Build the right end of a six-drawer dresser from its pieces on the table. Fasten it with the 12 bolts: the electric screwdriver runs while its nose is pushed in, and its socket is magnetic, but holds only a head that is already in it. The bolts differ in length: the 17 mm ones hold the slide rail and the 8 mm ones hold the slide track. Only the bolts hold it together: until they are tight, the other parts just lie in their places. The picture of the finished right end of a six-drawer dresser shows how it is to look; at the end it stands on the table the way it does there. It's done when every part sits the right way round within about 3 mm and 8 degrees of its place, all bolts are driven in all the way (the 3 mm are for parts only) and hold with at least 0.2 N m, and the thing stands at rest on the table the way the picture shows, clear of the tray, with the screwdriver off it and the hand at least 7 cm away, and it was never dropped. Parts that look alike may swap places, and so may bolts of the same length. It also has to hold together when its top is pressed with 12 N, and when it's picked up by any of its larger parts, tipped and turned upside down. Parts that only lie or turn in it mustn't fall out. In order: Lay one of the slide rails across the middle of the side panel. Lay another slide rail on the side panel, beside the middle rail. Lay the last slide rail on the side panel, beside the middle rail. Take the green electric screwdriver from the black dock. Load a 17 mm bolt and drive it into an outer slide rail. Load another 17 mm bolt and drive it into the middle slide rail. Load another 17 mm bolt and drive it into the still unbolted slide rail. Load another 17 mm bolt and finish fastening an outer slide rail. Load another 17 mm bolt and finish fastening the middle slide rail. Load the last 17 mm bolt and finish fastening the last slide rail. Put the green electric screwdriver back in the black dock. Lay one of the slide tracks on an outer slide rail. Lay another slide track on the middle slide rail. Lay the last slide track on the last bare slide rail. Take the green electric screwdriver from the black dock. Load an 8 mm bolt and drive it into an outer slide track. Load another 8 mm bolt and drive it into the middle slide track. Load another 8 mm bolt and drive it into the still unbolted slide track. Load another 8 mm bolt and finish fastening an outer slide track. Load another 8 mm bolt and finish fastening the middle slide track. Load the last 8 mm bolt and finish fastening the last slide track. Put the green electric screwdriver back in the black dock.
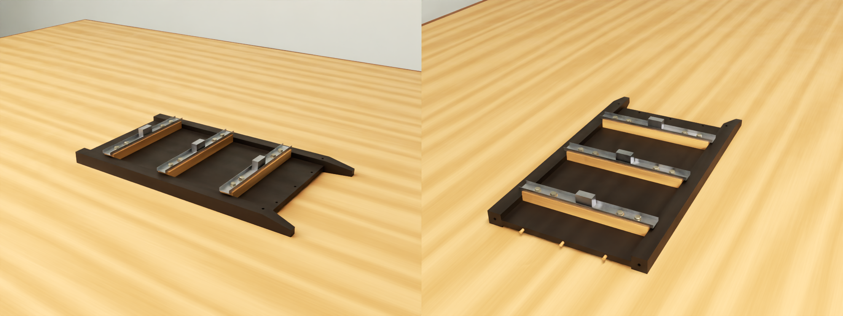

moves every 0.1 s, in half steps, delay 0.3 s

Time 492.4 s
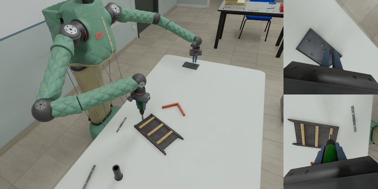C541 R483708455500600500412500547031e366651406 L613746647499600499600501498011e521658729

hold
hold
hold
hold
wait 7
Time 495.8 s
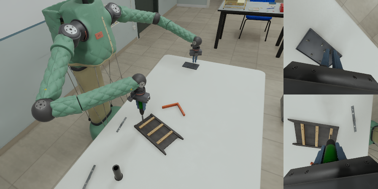C541 R483708455500600500412500547031e366651406 L613746647499600499600501498011e521658729

hold
hold
hold
hold
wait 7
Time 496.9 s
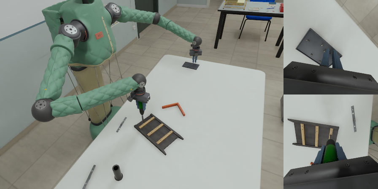C541 R483708455500600500412500547031e366651406 L613746647499600499600501498011e521658729

hold
hold
hold
hold
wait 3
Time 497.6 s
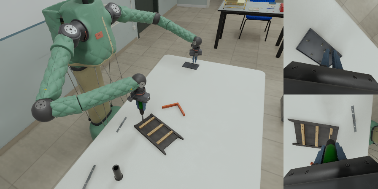C541 R483708455500600500412500547031e366651406 L613746647499600499600501498011e521658729

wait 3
R497498500
R497500500
R496504498
R493506498
R493506498
R496504498
